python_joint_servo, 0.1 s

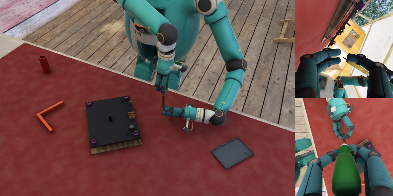R joints 125 -6 -102 41 129 -79 62, 429 216 223, -1 -1 -100, 100 6 -1, 19, tips 0 -18 145, 12 19 146, -12 16 146. L joints 15 40 -7 79 -47 72 -63, 433 216 92, 26 -97 0, 58 15 80, 12, tips 0 15 129, 12 -14 131, -12 -14 131. Torso joints 474. Base. Camera 1147 494 918, -64 -31 -70, -44 90 1
right.servo_j([2.185, -0.104, -1.777, 0.718, 2.244, -1.381, 1.083])
right.gripper.move(0.019)
right.move_thumb(0.000, -0.018, 0.145)
right.move_index(0.012, 0.019, 0.146)
right.move_middle(-0.012, 0.016, 0.146)
left.servo_j([0.265, 0.692, -0.131, 1.384, -0.821, 1.254, -1.097])
left.gripper.move(0.012)
left.move_thumb(0.000, 0.015, 0.129)
left.move_index(0.012, -0.014, 0.131)
left.move_middle(-0.012, -0.014, 0.131)
torso.move(0.474)
base.move(0.000, 0.000, 0.000)

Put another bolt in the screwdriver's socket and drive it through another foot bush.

right.servo_j([2.187, -0.103, -1.777, 0.719, 2.245, -1.381, 1.084])
right.gripper.move(0.004)
right.move_thumb(0.000, 0.004, 0.135)
right.move_index(0.012, -0.002, 0.137)
right.move_middle(-0.012, 0.000, 0.139)
left.servo_j([0.259, 0.702, -0.121, 1.374, -0.811, 1.272, -1.102])
